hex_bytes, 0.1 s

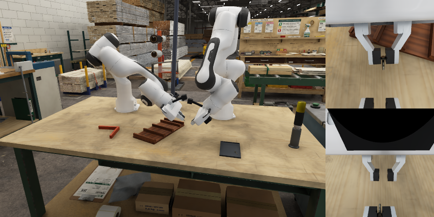R 97 415 1108, 74 65 -19, -25 1 -97, 6. L 156 433 1086, -67 72 17, 28 2 96, 15. Camera 538, -1 31 95, 100 2 0

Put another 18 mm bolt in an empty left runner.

77979D7AF7EB73983DFFE7397B27827E2741911E14
